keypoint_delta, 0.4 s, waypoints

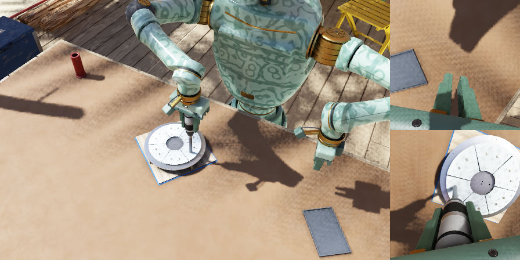R -16 800 730, 1 100 -1, -87 1 50, 33. L 376 854 619, 1 100 0, 37 0 93, 10. Base. Camera 976, 0 75 66, 100 0 0

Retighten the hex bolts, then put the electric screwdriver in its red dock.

R500508500492500504509500494 L500500500
